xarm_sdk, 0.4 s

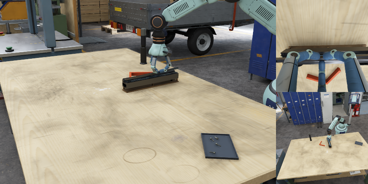R 436 -401 71, 2 0 -100, 89 -45 2, 13, tips 0 -14 132, 11 5 132, -15 8 133. Base. Camera 1168 827 489, -42 -84 -34, -89 45 -1
arm.set_servo_cartesian([435.9, -401.0, 70.7, 179.0, -0.3, 63.1])
arm.set_gripper_position(78)
arm.move_thumb(0.0, -14.5, 132.2)
arm.move_index(11.4, 5.0, 131.6)
arm.move_middle(-14.6, 8.1, 133.2)
base.move(0.0, 0.0, 0.0)

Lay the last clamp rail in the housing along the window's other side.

arm.set_servo_cartesian([433.0, -399.6, 60.6, 177.5, -1.3, 63.6])
arm.set_gripper_position(1)
arm.move_thumb(0.0, -12.3, 131.2)
arm.move_index(9.3, 5.2, 130.6)
arm.move_middle(-9.4, 4.2, 130.0)
base.move(0.0, 0.1, 0.0)
